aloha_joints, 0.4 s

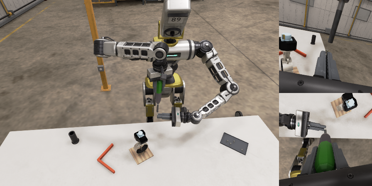R joints 124 35 -98 107 -60 93 56, 376 -111 406, 1 0 -100, 26 -97 0, 30. L joints 53 27 -84 87 -21 39 -107, 382 -101 207, -17 -98 -4, -99 17 0, 2. Torso joints 456. Base. Camera 1019 -227 944, -76 2 -65, 5 100 -3
[0.926, 0.478, -1.463, 1.525, -0.366, 0.683, -1.862, 0.02, 2.161, 0.611, -1.717, 1.863, -1.055, 1.624, 0.972, 0.28, 0.456, 0.000, 0.000, 0.000]

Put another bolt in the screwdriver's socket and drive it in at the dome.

[0.926, 0.479, -1.463, 1.525, -0.367, 0.683, -1.862, 0.00, 2.154, 0.609, -1.719, 1.866, -1.062, 1.617, 0.975, 0.01, 0.456, 0.000, 0.000, 0.000]
